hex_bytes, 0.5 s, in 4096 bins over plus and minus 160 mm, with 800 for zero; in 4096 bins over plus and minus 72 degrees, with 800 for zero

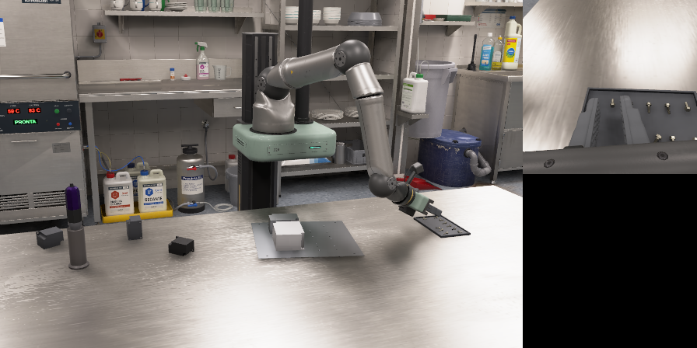R 522 555 1496, 80 48 36, 41 1 -91, 22. Base. Camera 595, 0 29 96, 100 -2 0

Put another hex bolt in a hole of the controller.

85E8048D77C4809824CD8800800800
